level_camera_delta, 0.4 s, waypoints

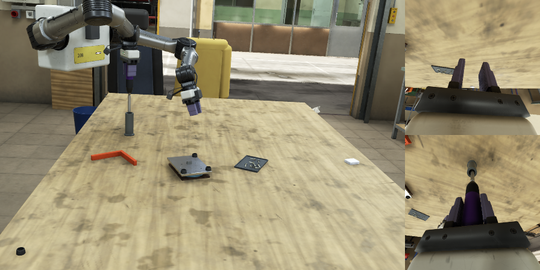R -304 343 1904, 0 100 1, -53 -1 85, 32. L -2 496 1870, 31 94 -14, 41 0 91, 31. Base. Camera 633, 2 31 95, 100 -6 0

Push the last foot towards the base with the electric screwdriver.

R500486500500500500468 L500500500500500500500
